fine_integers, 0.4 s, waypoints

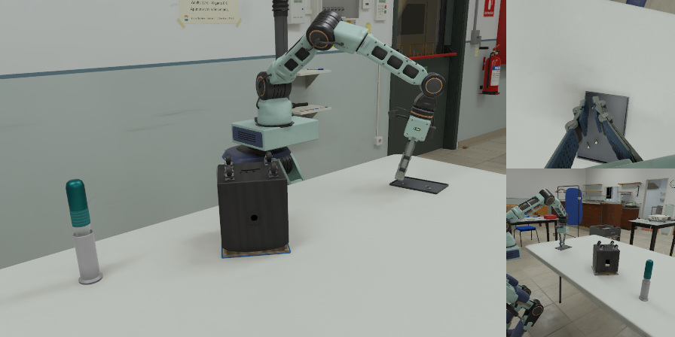R 535 95 801, -20 -17 -96, -55 84 -3, 12. Base. Camera 1323 -1018 1216, -79 55 -28, 58 81 -5
53471,9496,80146,8231,-27731,1559,1187,0,0,0

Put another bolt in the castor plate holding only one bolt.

53780,9708,78738,7902,-27812,1517,1189,8,-17,0
